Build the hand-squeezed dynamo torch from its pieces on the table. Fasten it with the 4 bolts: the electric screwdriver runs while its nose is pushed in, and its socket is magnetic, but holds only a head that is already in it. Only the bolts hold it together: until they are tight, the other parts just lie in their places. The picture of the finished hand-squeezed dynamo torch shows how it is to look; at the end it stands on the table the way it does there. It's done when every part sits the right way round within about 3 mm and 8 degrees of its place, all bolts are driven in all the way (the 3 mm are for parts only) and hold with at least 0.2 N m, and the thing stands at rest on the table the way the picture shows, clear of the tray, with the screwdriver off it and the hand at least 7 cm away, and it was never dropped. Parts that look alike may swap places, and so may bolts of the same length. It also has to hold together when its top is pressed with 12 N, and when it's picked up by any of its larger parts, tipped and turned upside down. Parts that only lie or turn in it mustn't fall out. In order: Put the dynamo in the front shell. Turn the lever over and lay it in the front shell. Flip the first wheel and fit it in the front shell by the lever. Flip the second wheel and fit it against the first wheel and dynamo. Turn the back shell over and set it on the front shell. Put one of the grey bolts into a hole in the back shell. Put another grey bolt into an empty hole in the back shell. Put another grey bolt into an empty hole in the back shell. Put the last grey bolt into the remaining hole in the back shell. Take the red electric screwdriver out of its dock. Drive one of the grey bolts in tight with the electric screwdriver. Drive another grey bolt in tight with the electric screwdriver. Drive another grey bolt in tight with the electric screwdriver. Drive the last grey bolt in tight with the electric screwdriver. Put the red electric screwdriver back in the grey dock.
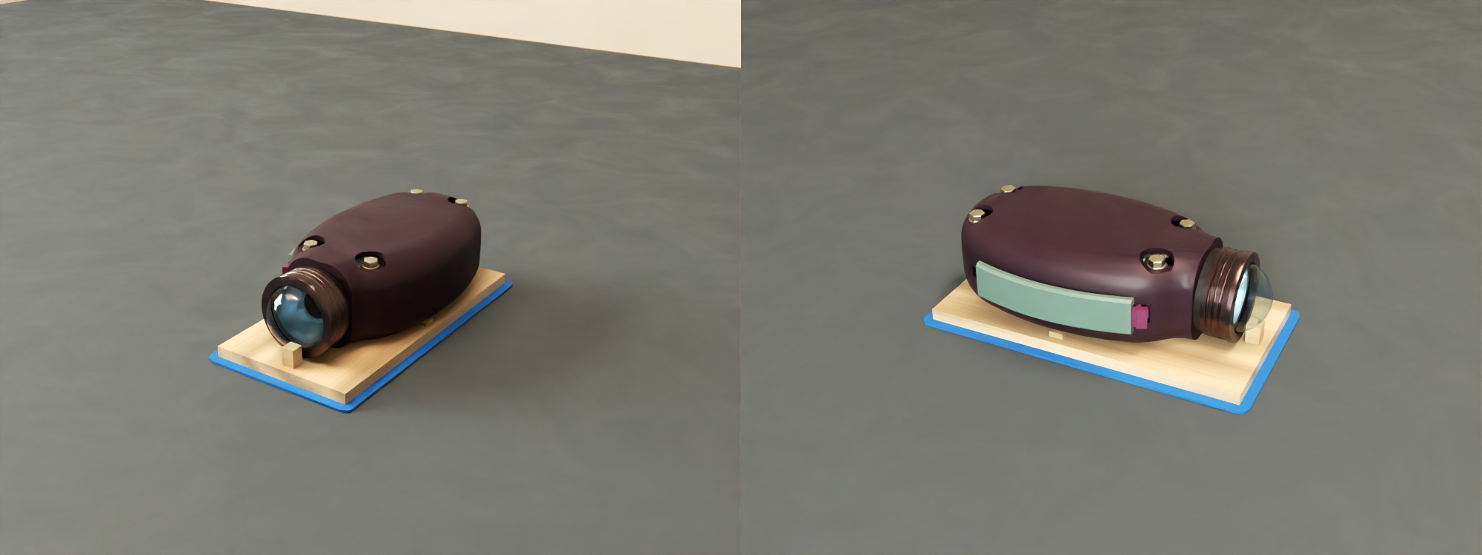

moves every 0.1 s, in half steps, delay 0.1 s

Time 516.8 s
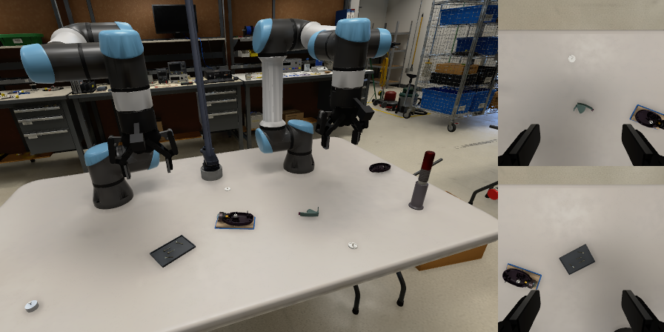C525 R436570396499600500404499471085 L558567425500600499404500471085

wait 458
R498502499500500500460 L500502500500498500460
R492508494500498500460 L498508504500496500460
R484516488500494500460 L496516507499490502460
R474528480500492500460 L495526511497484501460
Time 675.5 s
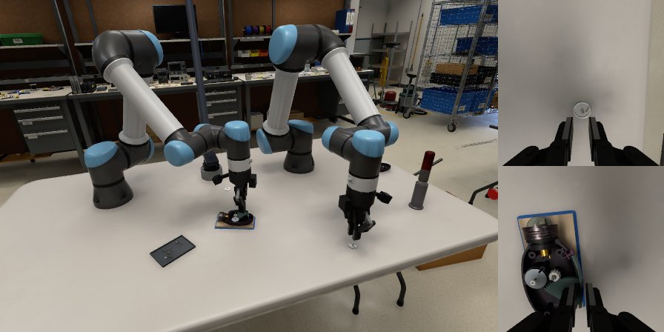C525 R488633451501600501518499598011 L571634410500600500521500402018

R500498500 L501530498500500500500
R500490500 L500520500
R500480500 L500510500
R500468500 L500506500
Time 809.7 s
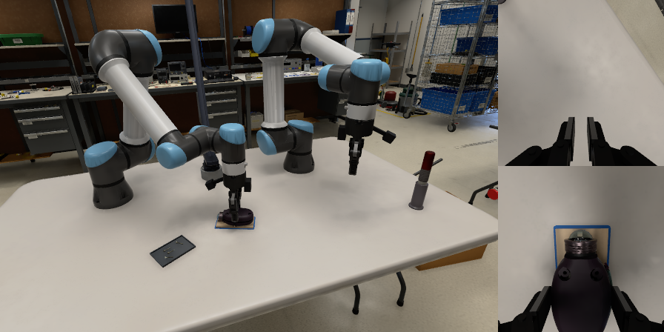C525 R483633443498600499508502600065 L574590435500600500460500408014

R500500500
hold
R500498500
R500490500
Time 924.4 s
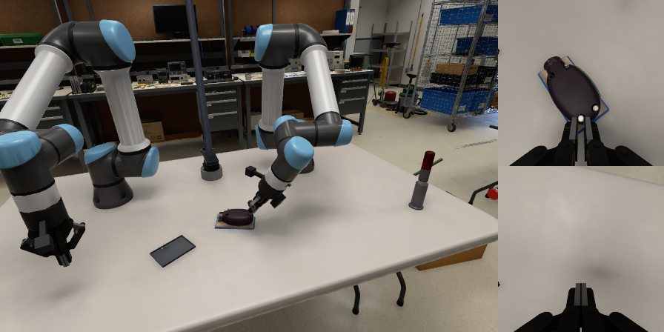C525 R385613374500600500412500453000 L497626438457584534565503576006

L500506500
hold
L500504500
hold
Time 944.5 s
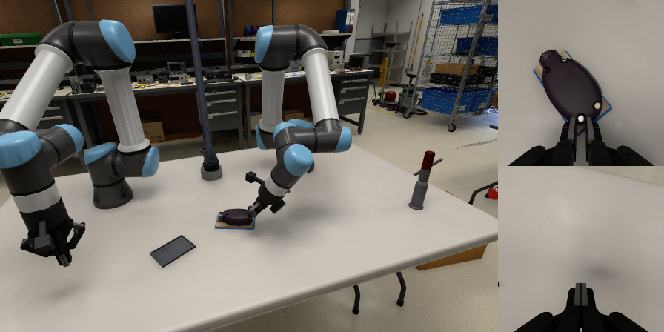C525 R385613374500600500412500453000 L497631438456583534565504576011

hold
R502500501500500500514 L500498500
R504502502502504501512 L500496500
R506502505503506499500 L502490501
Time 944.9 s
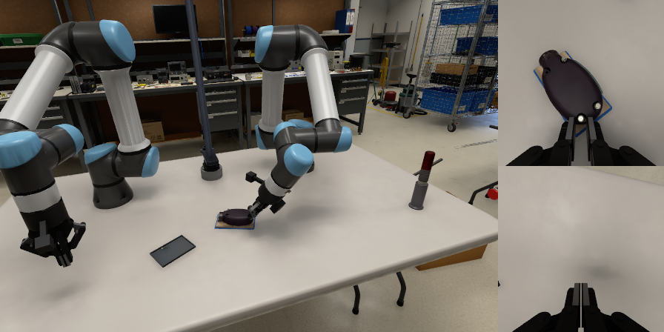C525 R386613374499600501411500454012 L497630438456583533565504576012

R510502512506510496500 L506480501501500498500
R514500516509516495500 L515470501501496498536
R519502521512520495500 L531462504500490496500
R522504522513522493500 L550462507502482492500
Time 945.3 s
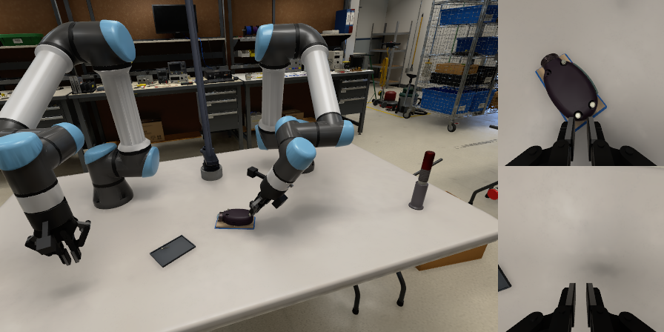C525 R389613377503600506407505464012 L501624438457584532562503578042

R524504523515524492500 L567464509503476490500
R528504525515526492500 L581466513503472490500
R528504525515526492500 L589466515504470488500
R527504527515526492500 L593466515504468487500
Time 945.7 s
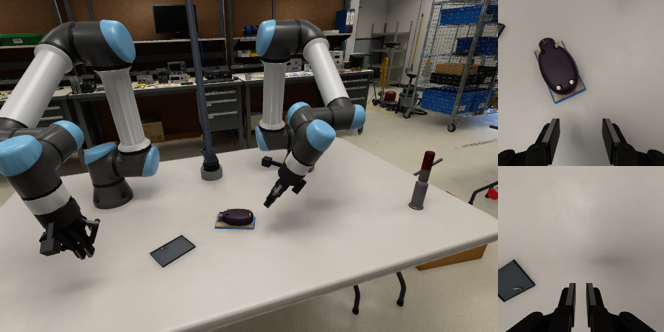C525 R394614382511598516402513483012 L518617441457587524545497589048

R526502524515524492500 L594468513504468487500
R528502525515524492500 L595470511504468488500
R528504525515526492500 L595470511504468488500
R527504527515526492500 L594468513504468487500
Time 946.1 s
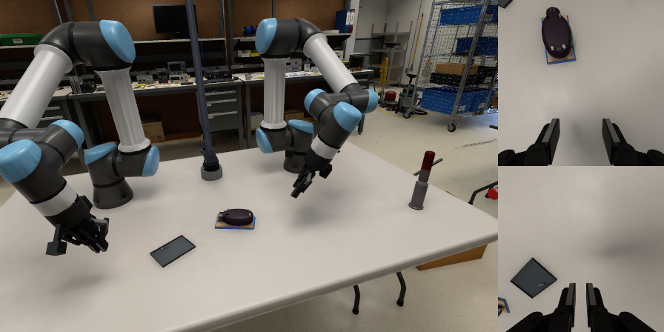C525 R400615388520595524402519504012 L538610444459590516521492598048

R525502526515526492500 L592466512504468487500
R528502525515526492500 L595466511504466487500
R528504525515526492500 L594468513506466487500
R526504524515526492500 L594470513506468487500
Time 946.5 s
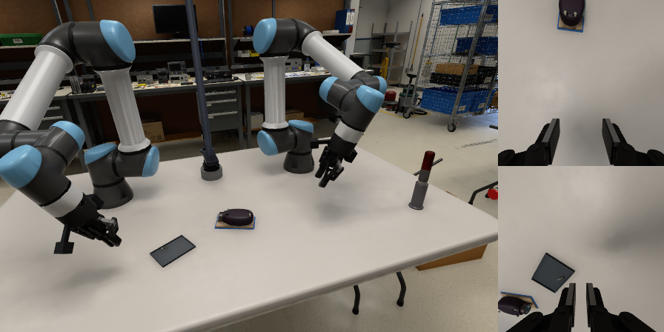C525 R406616393529591529405523523012 L556603446463593509498489599048

R525502526515526492500 L594468513504468487500
R527504527513526491500 L592468512504468487500
R530504526513526491500 L595468511504466487500
R528504525516526490500 L598470510504466487500
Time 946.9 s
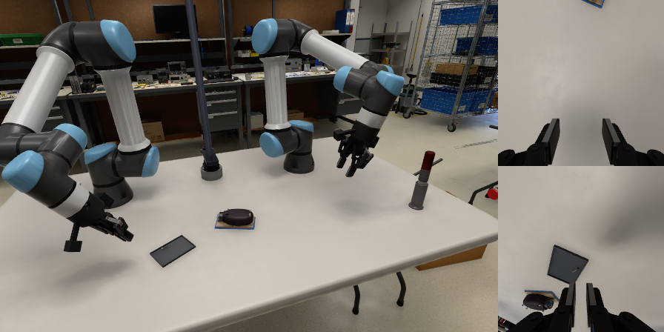C525 R412616399541585532415524546012 L578596450471596503469488594048

R524504523518526491500 L600470510504466487500
R522508520517524493500 L596470510504468487500
R522510520516524495500 L595470511504466487500
R521514521518524495500 L596470514504466487500
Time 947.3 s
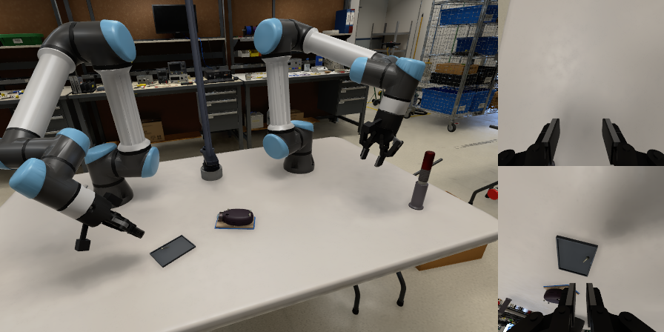C525 R417618403552579533426521564012 L599589452479598499445489583048

R519516521521522495500 L596470514504468488500
R518518518521522495500 L594468513504468488500
R518520518521522495500 L595470516504466487500
R517522515520520496500 L593472515504466487500
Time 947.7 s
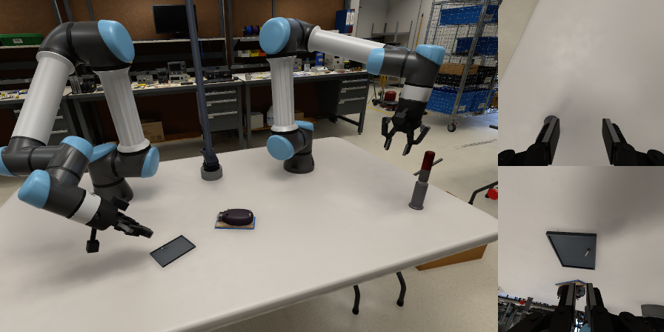C525 R421622407560572535439513578012 L620582455488599498425493566048

R515526514520520496500 L593472515504466487500
R514526512518518495500 L589474513504468488500
R513528511514516498500 L581480513504472491500
R512528508512512499500 L566488511504478491500
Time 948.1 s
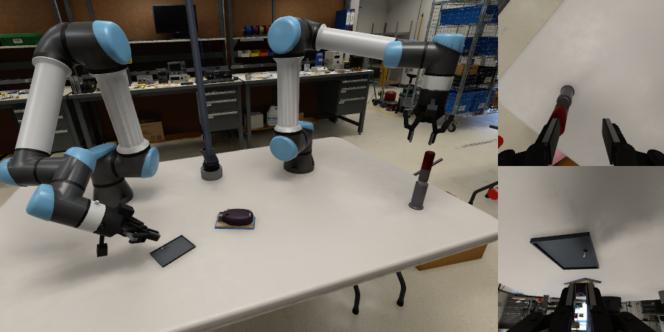C525 R424628410566565536450502587012 L639576459496600499411497546048

R509524504507508499500 L549498509502484492500
R504520504 L531504504501488494500
R501516503501502498500 L515508501
R500510500 L503508499
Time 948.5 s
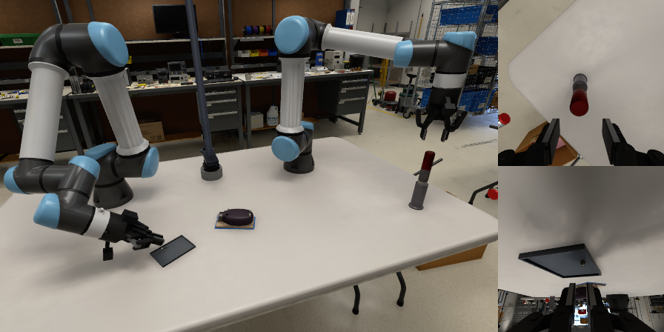C525 R426632411568563536454499589012 L647577460500600500407500538048

hold
L500500500
hold
L500500500
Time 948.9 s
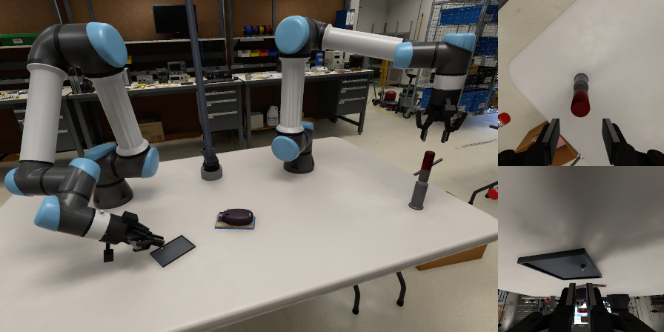C525 R426633411569563536454500589012 L647577460501600500407501538048

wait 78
R499504502
R499508502499500502500
R499512502
R500516504497500501500
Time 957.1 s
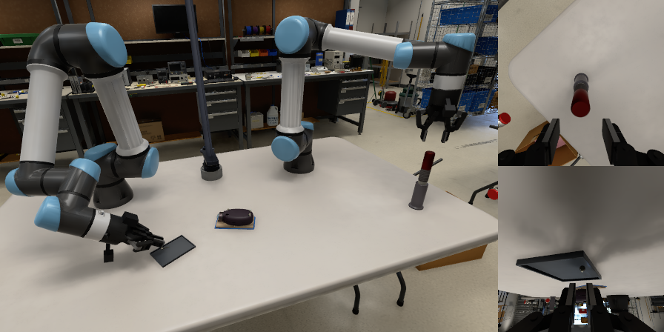C525 R426634411568564536454500589012 L647577460501600500407501538048

R501516503497498501500
R502510501500496500500
R501504498500492500500
R502502496500488500500
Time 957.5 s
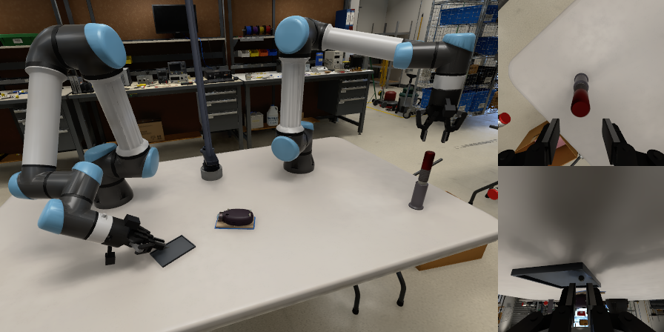C525 R426637411567564537452500588012 L647577460501600500407501538048

R503500495500484500500
R503500495500482500500
R503500495500482500500
R504500497500482500500
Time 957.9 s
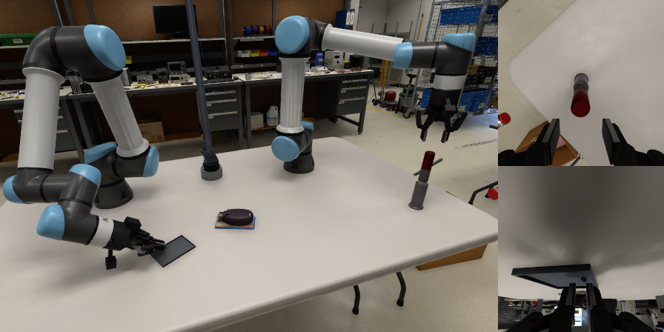C525 R426637410562564545442500581012 L647577460501600500407501538048

R504500497500482500500
R504500496500482500500
R503502495500482500500
R504500496500482500500
